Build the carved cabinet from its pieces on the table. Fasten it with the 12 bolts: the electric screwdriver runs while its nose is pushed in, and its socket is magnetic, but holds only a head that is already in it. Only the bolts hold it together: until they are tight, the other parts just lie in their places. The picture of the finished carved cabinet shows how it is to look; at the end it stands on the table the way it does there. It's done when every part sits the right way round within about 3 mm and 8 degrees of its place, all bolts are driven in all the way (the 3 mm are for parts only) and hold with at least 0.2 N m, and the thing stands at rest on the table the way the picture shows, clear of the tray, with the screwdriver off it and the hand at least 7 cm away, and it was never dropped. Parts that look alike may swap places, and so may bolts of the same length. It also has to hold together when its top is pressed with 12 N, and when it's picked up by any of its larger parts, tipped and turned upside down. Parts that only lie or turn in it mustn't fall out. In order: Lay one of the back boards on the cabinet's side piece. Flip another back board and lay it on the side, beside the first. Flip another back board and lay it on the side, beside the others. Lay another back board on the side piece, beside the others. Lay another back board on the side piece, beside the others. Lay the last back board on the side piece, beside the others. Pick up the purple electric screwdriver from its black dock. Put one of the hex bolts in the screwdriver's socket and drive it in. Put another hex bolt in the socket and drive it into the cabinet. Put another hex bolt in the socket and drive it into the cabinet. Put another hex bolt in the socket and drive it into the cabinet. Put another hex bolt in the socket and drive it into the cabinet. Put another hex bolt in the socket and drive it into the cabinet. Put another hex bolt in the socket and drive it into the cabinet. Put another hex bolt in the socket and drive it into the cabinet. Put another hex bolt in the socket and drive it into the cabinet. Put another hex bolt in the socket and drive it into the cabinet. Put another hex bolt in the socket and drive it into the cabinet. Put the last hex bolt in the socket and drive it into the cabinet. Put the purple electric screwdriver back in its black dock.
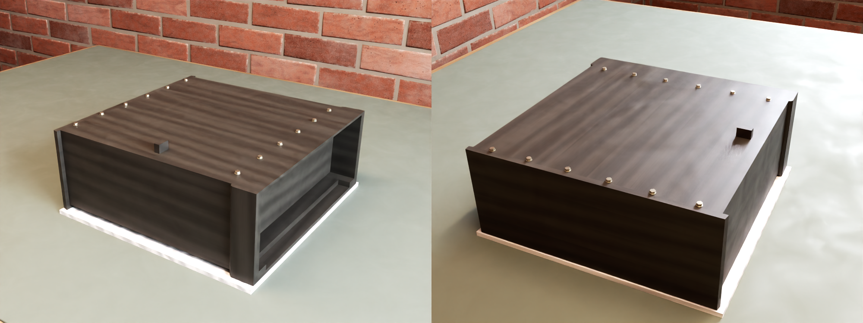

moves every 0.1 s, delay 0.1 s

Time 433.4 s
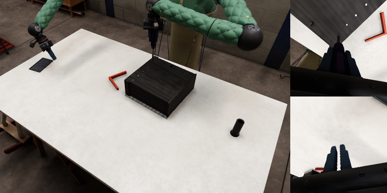C546 R342730558537590478482530594008e378636676 L512679532500600501401500512027e618634467

R460507511515526503500
R460508511514527504500
R460510510512526504500e500504466
R460512510510521504500
R461514508507515503500
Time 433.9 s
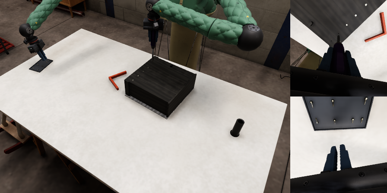C546 R321736563526596487526506596008e377636667 L511679532500600501401500512027e618634467

R470515507504508502500
R479516507
R490511504
R497504503
hold
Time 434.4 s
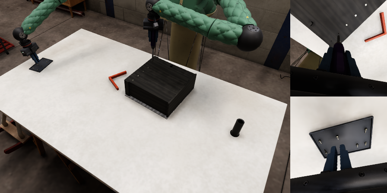C546 R307744566522597491540500592008e378641656 L511679532500600501401500512027e618634466

hold
hold
R502498500
hold
hold
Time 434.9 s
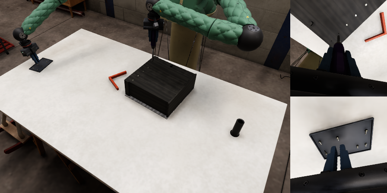C546 R306744566522597491540500592008e378641656 L512679532500600501401500512027e618634467

hold
hold
hold
hold
hold
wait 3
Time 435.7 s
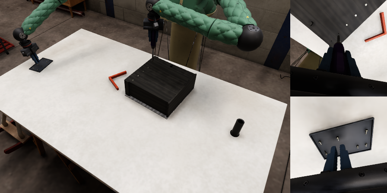C546 R306744566522597491539500592008e378641656 L511679532500600501401500512027e618634467

hold
hold
hold
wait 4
R501500501500501500500 L501500499
R501506502500503500500 L501503496
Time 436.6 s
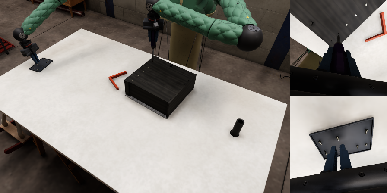C546 R306744566522597491539500592008e378641656 L511679532500600501401500512027e618634467

R501511502500503500500 L502505494
R501511501 L502503496
R501508501 L502501498
R502504501
R502501501
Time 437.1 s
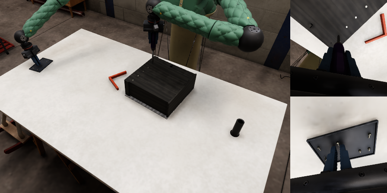C546 R306749567522597490542500591008e379644654 L511682530500600501401500512027e620635467

R501499501 L502498501
R501499502
hold
hold
hold
hold
